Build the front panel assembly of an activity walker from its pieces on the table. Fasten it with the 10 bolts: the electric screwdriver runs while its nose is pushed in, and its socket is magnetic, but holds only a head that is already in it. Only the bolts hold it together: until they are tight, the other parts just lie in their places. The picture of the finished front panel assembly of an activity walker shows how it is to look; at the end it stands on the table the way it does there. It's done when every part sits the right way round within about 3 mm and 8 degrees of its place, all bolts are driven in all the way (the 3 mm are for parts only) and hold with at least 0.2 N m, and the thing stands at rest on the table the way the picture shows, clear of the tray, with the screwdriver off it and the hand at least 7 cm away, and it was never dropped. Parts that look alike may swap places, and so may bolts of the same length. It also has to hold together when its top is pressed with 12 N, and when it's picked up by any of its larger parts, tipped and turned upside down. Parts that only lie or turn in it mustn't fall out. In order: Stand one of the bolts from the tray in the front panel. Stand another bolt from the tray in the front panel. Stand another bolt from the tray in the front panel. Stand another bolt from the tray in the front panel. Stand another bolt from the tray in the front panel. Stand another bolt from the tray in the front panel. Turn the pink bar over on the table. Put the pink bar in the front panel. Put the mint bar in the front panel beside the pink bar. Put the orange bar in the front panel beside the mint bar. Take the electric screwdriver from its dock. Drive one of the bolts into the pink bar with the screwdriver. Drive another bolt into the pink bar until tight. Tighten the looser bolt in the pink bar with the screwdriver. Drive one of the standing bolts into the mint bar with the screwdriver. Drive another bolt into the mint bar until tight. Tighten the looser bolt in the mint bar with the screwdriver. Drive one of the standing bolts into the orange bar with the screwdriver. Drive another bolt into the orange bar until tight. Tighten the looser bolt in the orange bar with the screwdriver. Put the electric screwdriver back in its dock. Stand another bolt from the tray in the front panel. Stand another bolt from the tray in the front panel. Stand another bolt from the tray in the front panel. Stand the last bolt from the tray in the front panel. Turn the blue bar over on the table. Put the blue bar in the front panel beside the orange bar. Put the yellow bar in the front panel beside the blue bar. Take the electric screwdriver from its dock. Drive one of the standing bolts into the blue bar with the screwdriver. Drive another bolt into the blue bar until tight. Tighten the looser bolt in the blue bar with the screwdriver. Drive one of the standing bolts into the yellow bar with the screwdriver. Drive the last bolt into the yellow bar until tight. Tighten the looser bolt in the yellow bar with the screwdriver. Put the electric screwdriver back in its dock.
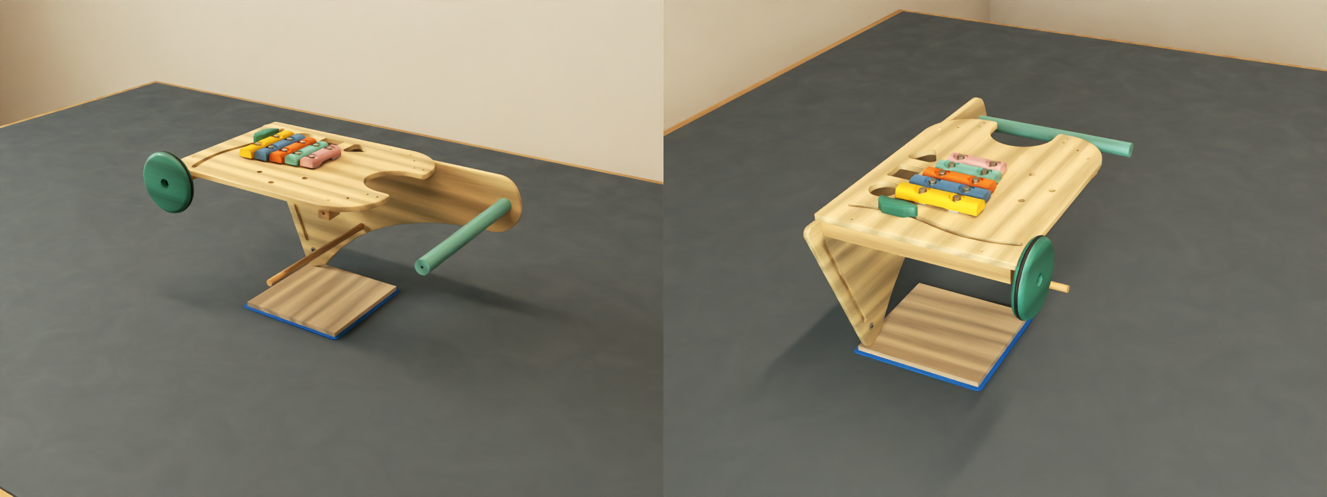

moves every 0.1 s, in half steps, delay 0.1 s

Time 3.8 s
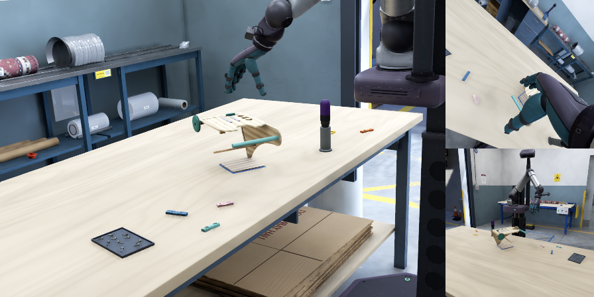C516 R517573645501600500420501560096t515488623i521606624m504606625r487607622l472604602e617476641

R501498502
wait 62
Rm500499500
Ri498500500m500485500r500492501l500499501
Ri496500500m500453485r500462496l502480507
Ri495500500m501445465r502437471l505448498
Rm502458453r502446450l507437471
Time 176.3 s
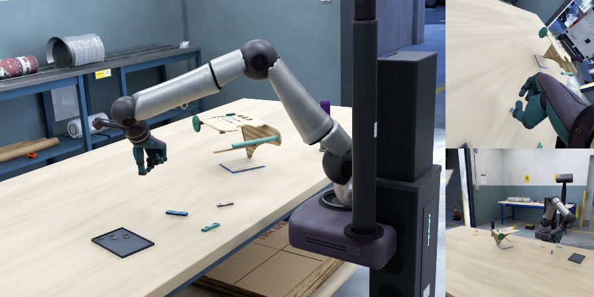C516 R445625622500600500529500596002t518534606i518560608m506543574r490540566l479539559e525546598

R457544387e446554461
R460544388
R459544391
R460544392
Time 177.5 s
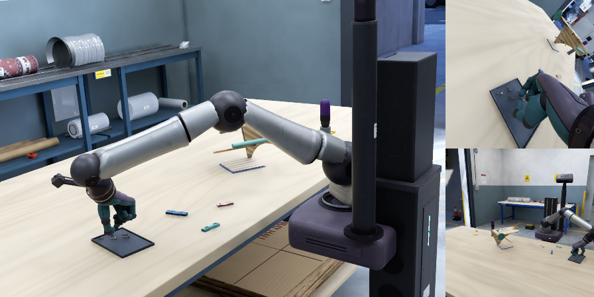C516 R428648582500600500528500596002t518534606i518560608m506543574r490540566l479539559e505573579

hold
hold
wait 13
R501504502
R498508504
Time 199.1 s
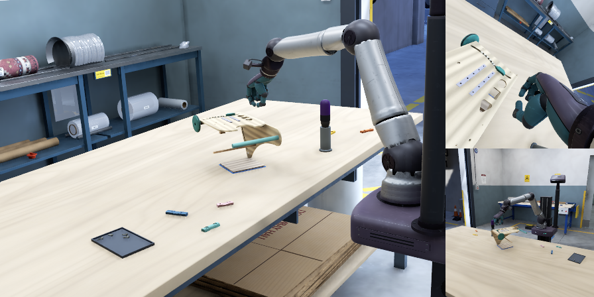C516 R529606735500600499449501586003t518534606i518560608m506544574r490540566l479539560e598542642

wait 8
R499496491
R494486468500496500500
R485480441500492500500t499490500i498510500
R475480408500486500500t499485500i498515499
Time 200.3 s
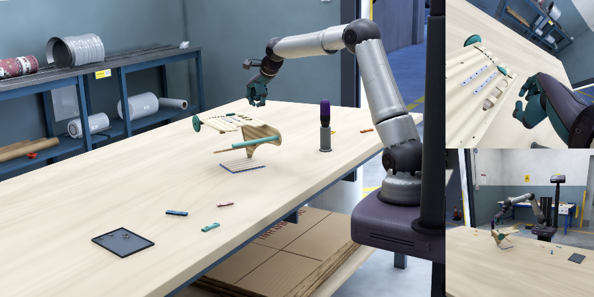C516 R528605732500600499448501586003t518534606i518560608m506544574r490540566l479539560e599541641

R471488387500484500500t499488501
R471496376500480500500t499493501
R473500372500480500500t500498500i500502500
R472500370500480500500
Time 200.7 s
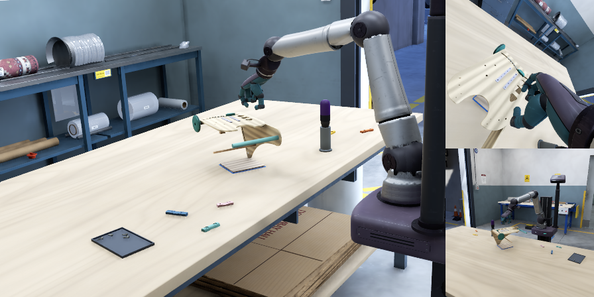C516 R524604713500600500440501580024t516520607i516574607m506544574r490540566l479539560e602536631

R470498371500480500500
R468498372498480501500
R467498373498478501500
R466500372497478499500
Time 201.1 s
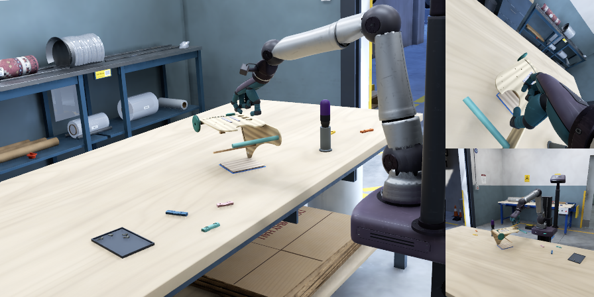C516 R518604691500600500431500572024t517520607i517575607m506544574r490540566l479539560e606532620

R466500372499480498500
R466504369500480500500
R466510369500480500500
R467526373500480500500
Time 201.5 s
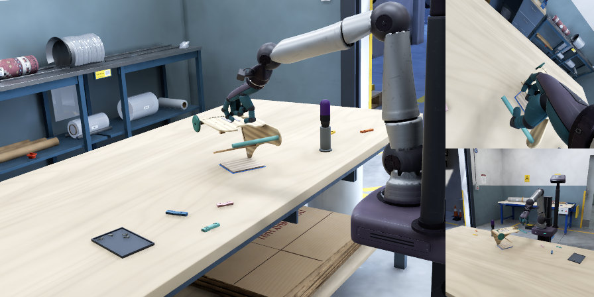C516 R511604669500600500423501563024t517520607i517575607m506544574r490540566l479539560e609530612

R469544384500480500500
R472568399498480501500
R475584416498478501500
R481600428498480501500
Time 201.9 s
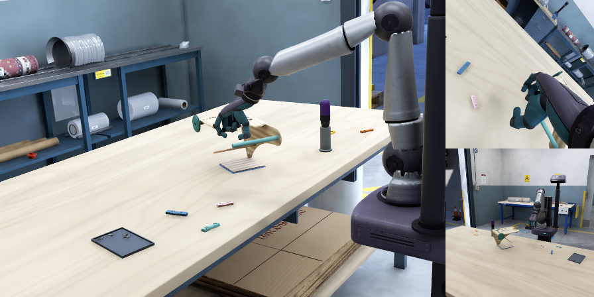C516 R506612649500600500416500554024t517520607i517575607m506544574r490540566l479539560e609529609

R486604439500480500500
R491598451500482500500
R493584464500486500500
R497568478498490501500
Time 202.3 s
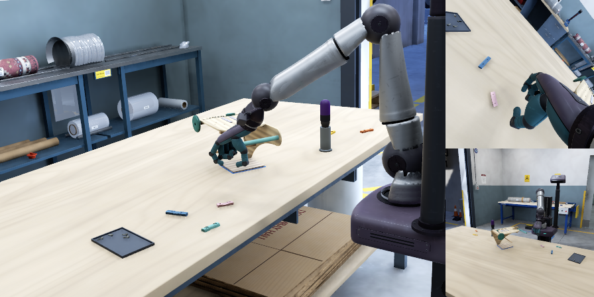C516 R503630639501600500410501543024t517520607i517575607m506544574r490540566l479539560e603531612

R500550488
R502532496
R502516499500498500500
hold
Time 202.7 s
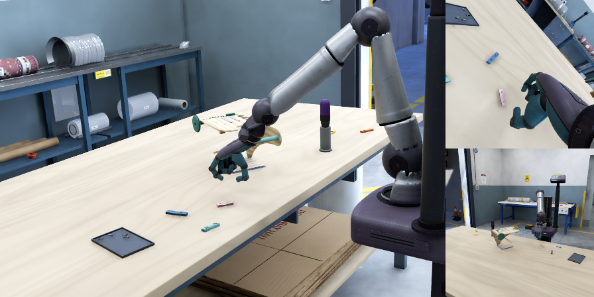C516 R502639637501600499408501540024t517520607i517575607m506544574r490540566l479539560e598532614

hold
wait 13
Rt500502500i500498501
R499502498500508500500t500505500i500495501
R497504495500518500500i500495500
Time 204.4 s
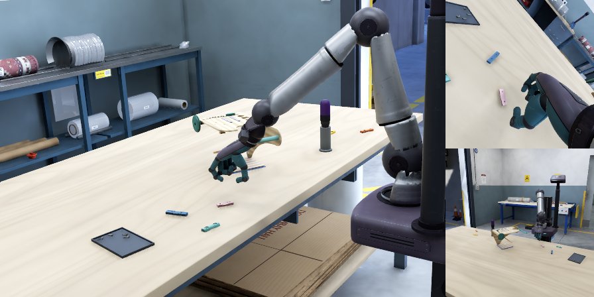C516 R502639637501600499408501540023t517521607i517574608m506544574r490540566l479539560e597532615

R493510490505530497500t500501499i500499499e473504470
R491512489514540493500t500505498i501495497m500500498r500500499l500500499
R488512489524546486500t501510497i502490496m500500497r500500497l500500497
R483510489528550481500t501514496i502487495m500500497l501500497
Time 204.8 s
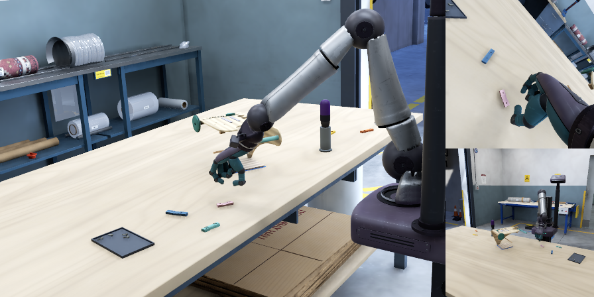C516 R501641636504600503417502556015t517526605i517568606m506544573r490540565l479539559e593533610

R483510489529550479500m500500497r500500497
R483512489527550475500t500493503i499507504m500500502r500500502l500500502
R485514491525548472500i498510505m500499503r500500502l500500502
R483514489521548470500
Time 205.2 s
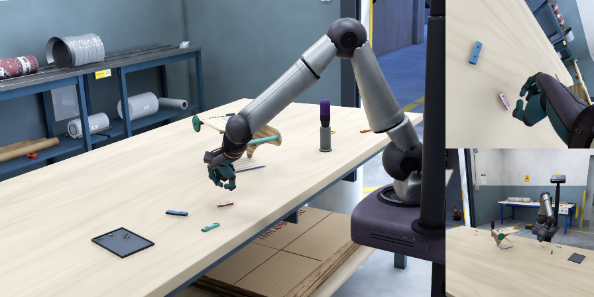C516 R498643635523596517440501580010t517530606i518565607m506543572r490540565l479539558e576539603

R485514491520548468500m500500502r500500502l500500501
R485516488517548467500r500500501
R488520489518540462500l500500501
R488526489518526455500e403592487
